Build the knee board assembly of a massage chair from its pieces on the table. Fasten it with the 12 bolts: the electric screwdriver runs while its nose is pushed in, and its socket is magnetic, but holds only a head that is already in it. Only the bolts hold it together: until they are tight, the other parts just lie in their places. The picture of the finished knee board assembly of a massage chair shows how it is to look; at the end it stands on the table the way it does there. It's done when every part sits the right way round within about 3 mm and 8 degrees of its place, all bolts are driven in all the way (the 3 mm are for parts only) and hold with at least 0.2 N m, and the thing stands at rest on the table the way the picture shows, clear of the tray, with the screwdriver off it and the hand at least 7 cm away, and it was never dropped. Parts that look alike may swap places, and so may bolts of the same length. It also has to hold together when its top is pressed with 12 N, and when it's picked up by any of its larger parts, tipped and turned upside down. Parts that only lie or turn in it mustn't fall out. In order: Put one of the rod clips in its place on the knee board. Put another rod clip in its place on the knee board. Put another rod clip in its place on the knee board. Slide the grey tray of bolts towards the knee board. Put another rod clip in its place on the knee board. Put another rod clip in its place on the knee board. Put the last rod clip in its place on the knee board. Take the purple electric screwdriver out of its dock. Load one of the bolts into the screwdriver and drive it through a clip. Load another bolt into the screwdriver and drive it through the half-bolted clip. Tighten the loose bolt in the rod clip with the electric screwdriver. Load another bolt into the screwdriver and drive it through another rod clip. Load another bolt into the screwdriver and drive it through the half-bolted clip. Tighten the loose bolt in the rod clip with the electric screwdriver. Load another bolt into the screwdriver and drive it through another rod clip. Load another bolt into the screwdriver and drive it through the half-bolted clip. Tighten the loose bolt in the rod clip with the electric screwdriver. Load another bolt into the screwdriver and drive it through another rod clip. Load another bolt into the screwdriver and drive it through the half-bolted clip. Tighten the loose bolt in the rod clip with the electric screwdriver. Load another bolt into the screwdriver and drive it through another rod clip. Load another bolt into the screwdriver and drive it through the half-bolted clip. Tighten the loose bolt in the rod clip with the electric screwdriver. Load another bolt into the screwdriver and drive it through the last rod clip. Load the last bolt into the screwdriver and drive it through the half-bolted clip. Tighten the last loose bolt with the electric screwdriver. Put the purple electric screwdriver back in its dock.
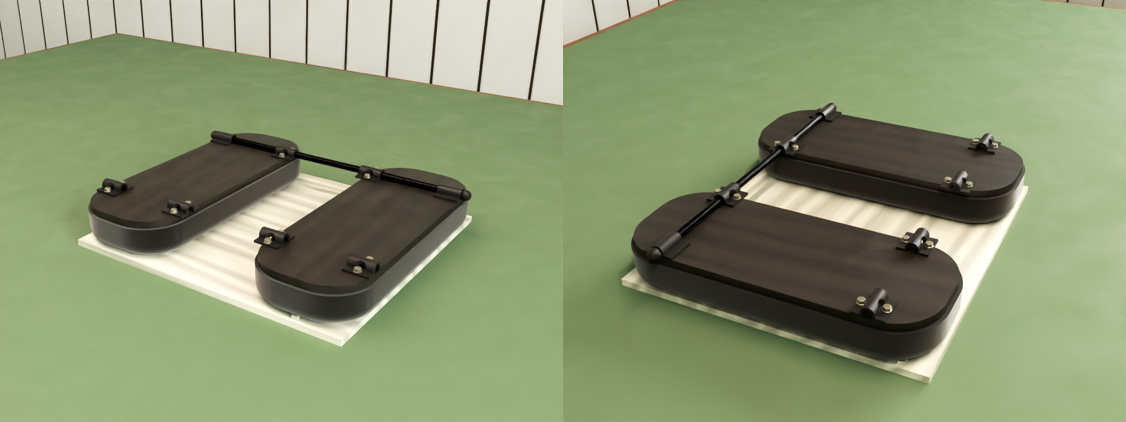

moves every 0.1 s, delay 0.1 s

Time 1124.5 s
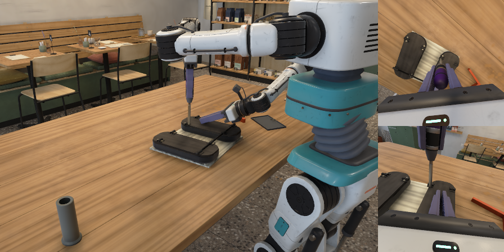C524 R512628556419544539544499590007e621567571 L499599550498600500493500600032e486536477

hold
hold
hold
hold
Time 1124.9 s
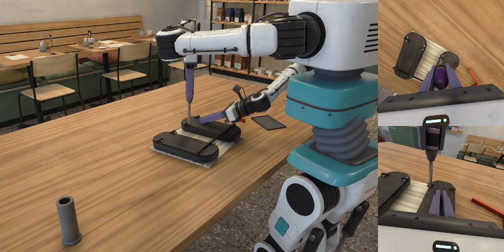C524 R512628556419544539544499590007e621567571 L499599550498600500493500600032e486536477

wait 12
L500504500
L500499500
L500493500
L502489501
L503484502
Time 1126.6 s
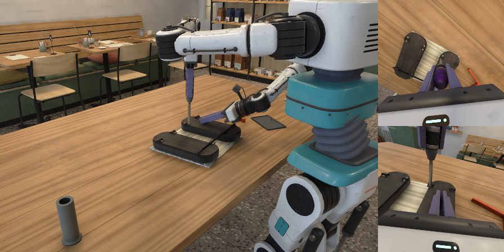C524 R512628556419544539543500590007e621567571 L499598550498600500493500600032e486536477

L504487502
L504493501
hold
L500498500
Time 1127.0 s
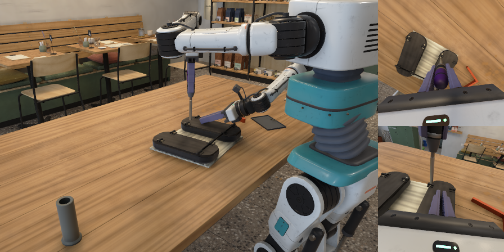C524 R512628556419544539544499590007e621567571 L500593551498600500493500600032e487534478

hold
hold
L500500501
hold
hold
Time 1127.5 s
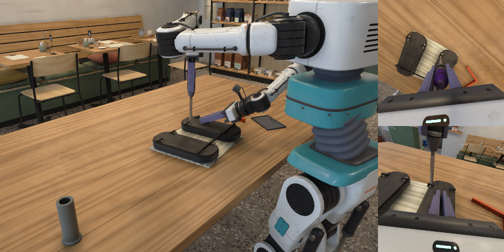C524 R512628556419544539544499590007e621567571 L500593551498600500493500600032e487534478

hold
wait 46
R501500501499500499493
R502492501
R507480503499501498500
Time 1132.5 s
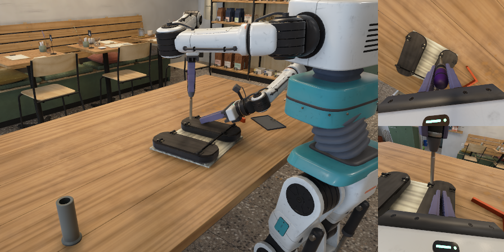C524 R513627556420545539543500590000e621566572 L500593551498600500493500600032e487534478

R516471506499501497500
R528472510497500494500
R539478514495500489500
R545484515493500486500
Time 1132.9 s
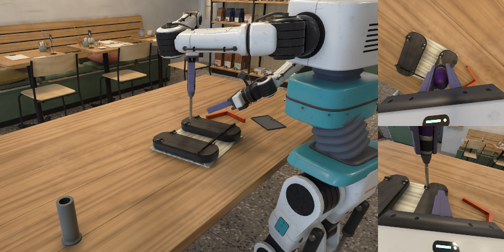C524 R524616560425554537544499590000e629556582 L500593551499600500493500600032e487534478

R548491514492500484500
R549495514492500484500
R550497515492501483500
R546499515491507484500e521470510
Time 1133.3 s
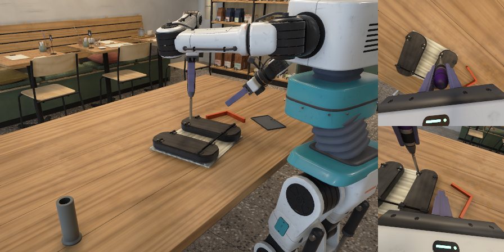C524 R542613566437572530543500590000e639545589 L500593551499600500493500600032e487534478

R539501513492519487500
R532502511493528490500
R526502509493532492500
R523503509494534494500
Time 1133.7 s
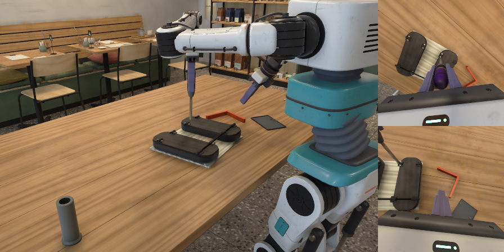C524 R559613571464586537572501569000e642538591 L500593551498600500493500600032e487534478

R522504507494534495500
R522503506493533496500
R522503507493533497500
R521503507493533498500
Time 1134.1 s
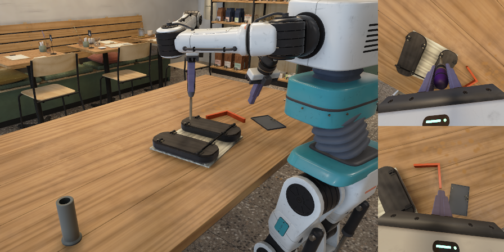C524 R569614574489591540597501525000e638542589 L500593551498600500493500600032e487534478

R520504507493533499500
R521505507492533500500e506506500
R521506507492533501500
R520506507493533502500
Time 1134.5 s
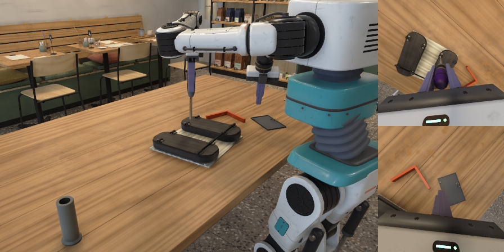C524 R577616577507595529597501475000e641545589 L500593551498600500493500600032e487534478

R520507507493532502500
R520508507493532503500
R520509507494533505500
R519510506495533506500
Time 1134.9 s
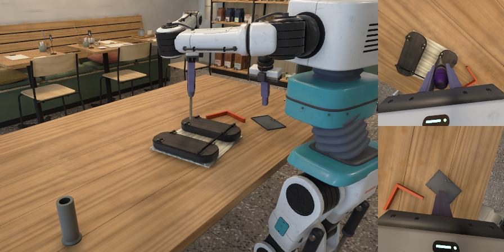C524 R586619580513598514573500432000e650550590 L500593551499600500493500600032e487534478

R518511506495533506500
R516512505496532506500
R515514505497532506500
R513515504498532507500e528506496
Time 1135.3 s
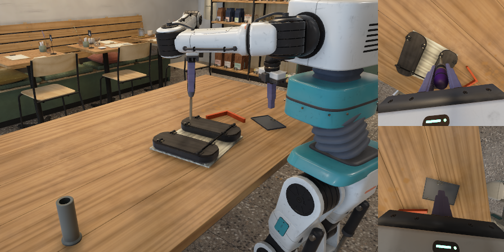C524 R593625583507600503531500405000e663554589 L500593551499600500493500600032e487534478

R511516503499530506500
R509517503500527504500
R507519502500522503500
R505518502500515502500
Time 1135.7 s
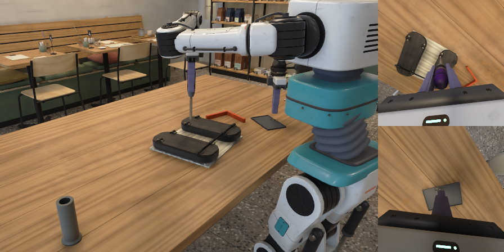C524 R596631584501600500494500400000e670556587 L500593551498600500493500600032e487534478

R503516501500508501500
R501511501501503501500
hold
R500501500
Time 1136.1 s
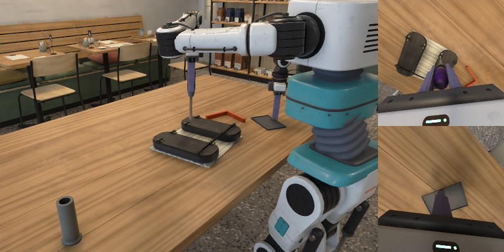C524 R597637585499600500483500401000e672559585 L500593551498600500493500600032e487534478

hold
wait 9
R500502500
R500504500
R500505499
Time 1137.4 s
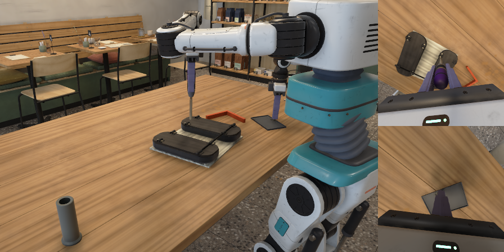C524 R597637585499600501484501401000e673559585 L500593551498600500493500600032e487534478

R500503499
R500502498
R500501498
R500500497
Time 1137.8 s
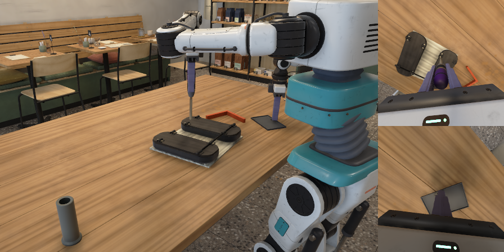C524 R597639585499600501484501401000e672560585 L500593551498600500493500600032e487534478

R500500496
R500500496
R499500496
R499500496
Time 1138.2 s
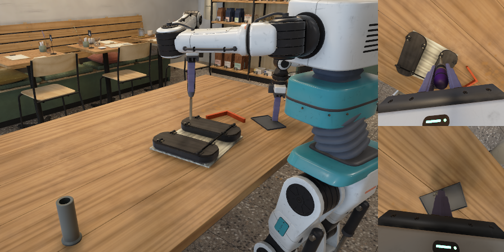C524 R597639583499600501484501401000e672560585 L500593551498600500493500600032e487534478

R500500497
R500500497
R499500496
R499500496
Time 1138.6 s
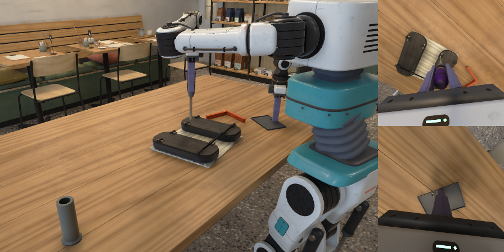C524 R597639582499600501484501401000e672561585 L500593551498600500493500600032e487534478

R500500497
R500498499
R500496500
R499495501
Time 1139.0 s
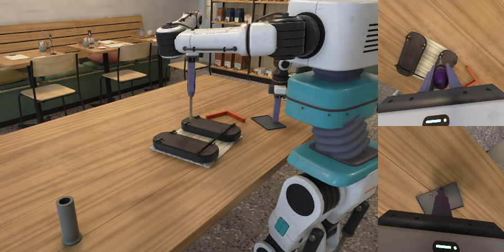C524 R597639580499600501484500401000e672561585 L500593551498600500493500600032e487534478

R497495502
R494495505
R491495507
R490496507
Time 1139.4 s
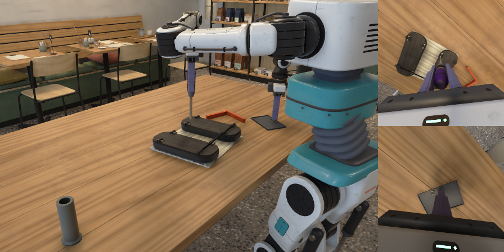C524 R596636582499600501484501401000e671560585 L500593551498600500493500600032e487534478

R492498507
hold
R499500501
hold
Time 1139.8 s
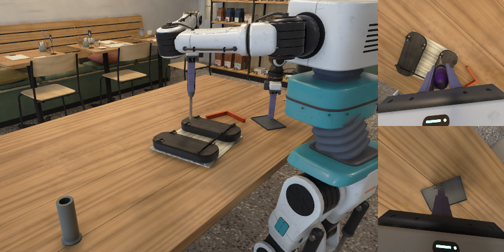C524 R592635584499600501484500401000e668560586 L500593551498600500493500600032e487534478

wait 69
R500500500500500500515
R500499500500498500500
R500498499500496501500
R501498499500492502500
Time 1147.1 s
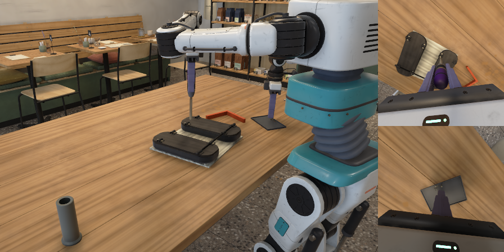C524 R592635584499600501486500401000e668560586 L500593551498600500493500600032e487534478

R501499498500489503500
R500499498500486504500
R501500498500485504500
R502500498500485504500
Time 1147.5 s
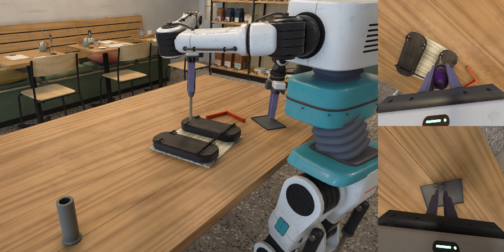C524 R592635583493600500506500400015e672559586 L500593551498600500493500600032e487534478

R502500497499485504500
R502500498499486503500
R501500499499487503500e507494501
R501500499500489503500
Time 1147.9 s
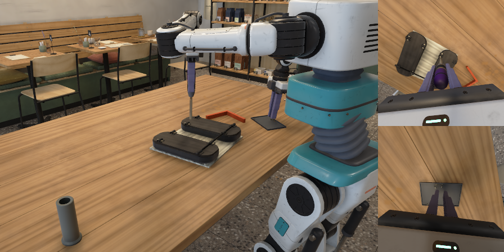C524 R593635582489599497528500404015e675557586 L500593551498600500493500600032e487534478

R501500499500491503500
R501502499499494502500
R500504499499497501500
R500504500
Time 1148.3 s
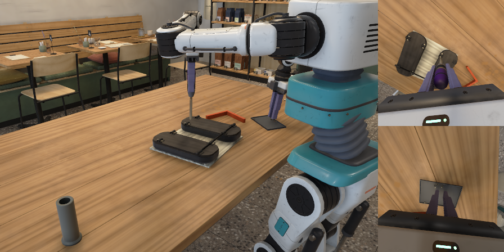C524 R594635582486599495537500407015e677557585 L500593551498600500493500600032e487534478

hold
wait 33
R500500500500500500495
R502503500
R506507501
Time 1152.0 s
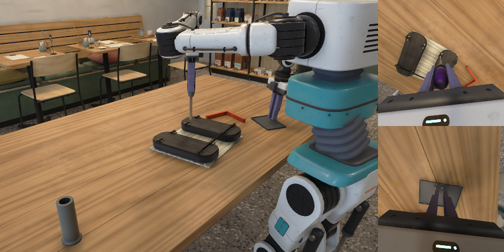C524 R594636582486599495537500407015e677557585 L500593551498600500493500600032e487534478

R506509502500500500505
R503509502
R501506500
R500503499
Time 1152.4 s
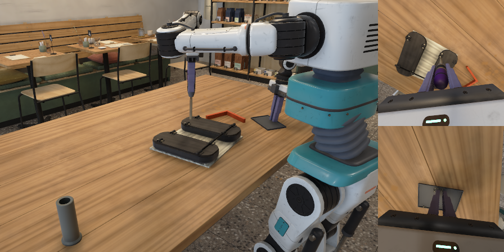C524 R596640583486599495537500407010e678558584 L500593551498600500493500600032e487534478

hold
R500500500500500500490
hold
hold
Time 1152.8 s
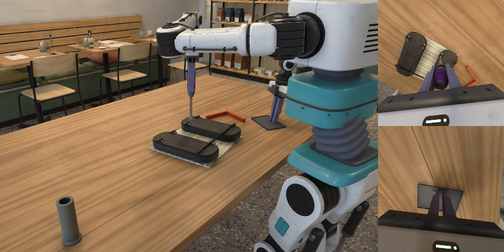C524 R596640583486599495537500407006e678558584 L500593551498600500493500600032e487534478

hold
hold
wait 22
R499498499500498500500
R499493498500496500500
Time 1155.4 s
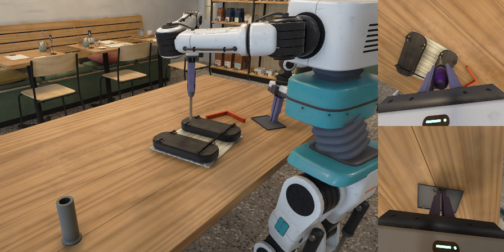C524 R595640582486599495538500407006e678558584 L500593551498600500493500600032e487534478

R498492497500492500500
R498496496500486500500
R498500495500483500500
R498500495500482500500
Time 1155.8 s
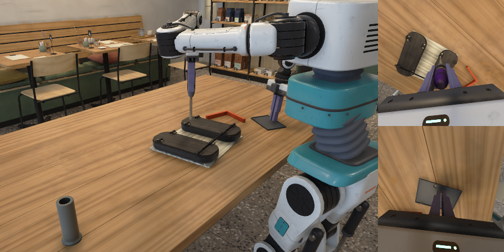C524 R595638581487599492554500416006e677557585 L500593551498600500493500600032e487534478

R498500496500482500500
R498500496500482500500
R498500496500482500500
R498500496500482500500
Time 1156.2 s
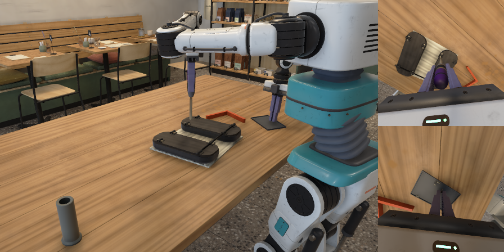C524 R594638579490599489575500434006e674557586 L500593551498600500493500600032e487534478

R499500496500483500500
R499500496500483500500
R498500496500482500500
R498500496500482500500
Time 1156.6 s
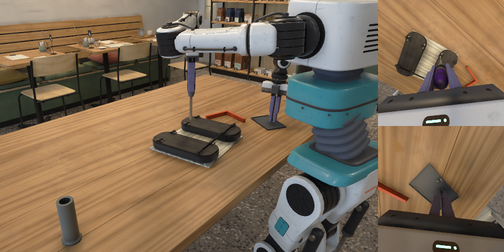C524 R593638577493599487590500457006e671557587 L500593551498600500493500600032e487534478

R498502496500486500500
R499506498
R500506499501498500514e497499501
R500503500501500500504
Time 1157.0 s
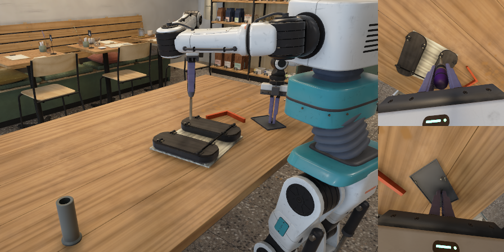C524 R593640576495599486595500469006e669557587 L500593551498600500493500600032e487534478

hold
hold
hold
hold
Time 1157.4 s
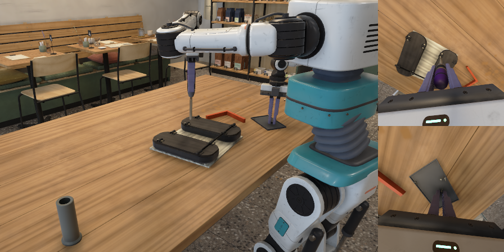C524 R593640576495599487595500468009e669557587 L500593551498600500493500600032e487534478

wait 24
R500500500500500500503
R500495500500502500503
R499489500499507500503
R498488501499517501503
R498491501499526501497
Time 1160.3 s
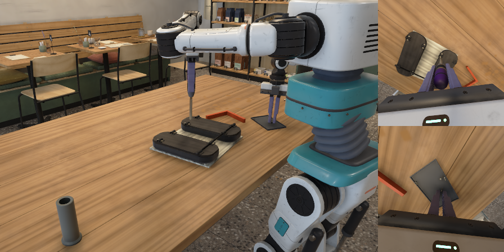C524 R592638576494599487593500464012e670556587 L500593551498600500493500600032e487534478

R498494501499531500500
R498494502500534500500
R497494503500535501500
R497495502499534501500
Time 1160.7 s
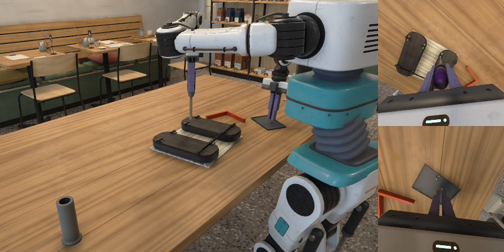C524 R591634577487599491563501423008e674557586 L500593551499600500493500600032e487534478

R499495502499534501500
R499494503500534501500
R500494503500535501500e504500498
R500494504500535501500
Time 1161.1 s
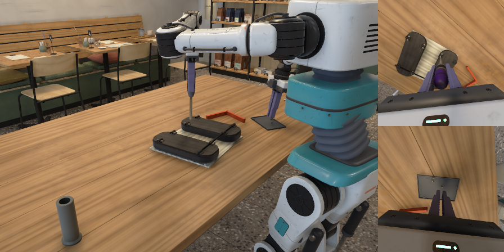C524 R590631578483598498517501401008e677558585 L500593551498600500493500600032e487534478

R501495504500534501500
R502495504500534501500
R502495504500535501500
R502495502500535500500
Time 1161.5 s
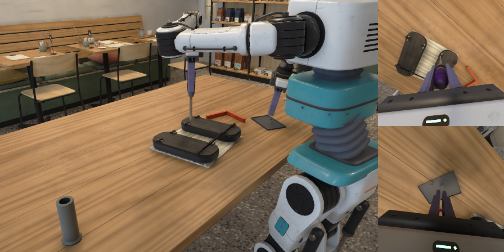C524 R591629580482598507465501406008e677560584 L500593551498600500493500600032e487534478

R502497502500534500500
R502499502500534501500
R503502502501535501500e492508498
R503504502501535500500
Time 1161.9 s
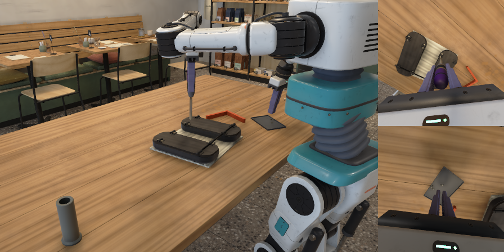C524 R592628582487598515423500436008e674564583 L500593551498600500493500600032e487534478

R503505502501534500500
R503506501501534501500
R504506501501534501500
R504506501501534500500
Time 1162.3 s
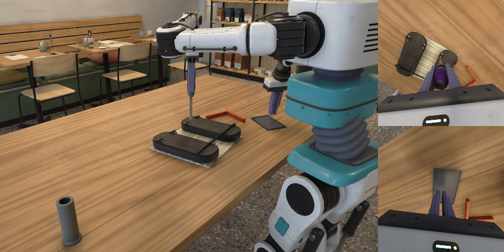C524 R593630582495598521403500477008e671568581 L500593551498600500493500600032e487534478

R503504500501533500500
R503504500501530500500e488509496
R503505499501526500500
R502505499500521499500
